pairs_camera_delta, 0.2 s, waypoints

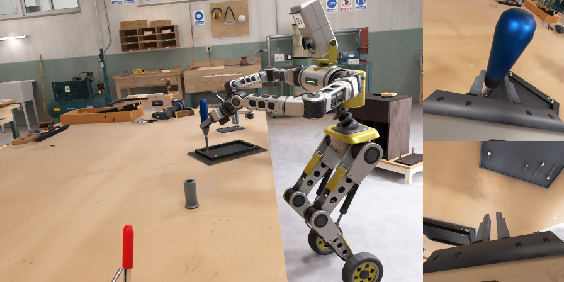R 135 -107 2096, 11 99 -7, 65 -3 76, 14. L -26 -71 1610, -66 44 60, 55 -26 79, 34. Base. Camera 521, -8 -96 -26

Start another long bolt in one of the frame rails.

R: position x=+6 y=-10 z=+39 rotation rx=+10.5 ry=+16.0 rz=+1.0 | L: position x=+0 y=-1 z=+0 rotation rx=+0.0 ry=-0.1 rz=+0.1 grip=-10 | base forward=+0 left=+0 turn_left=+0.0
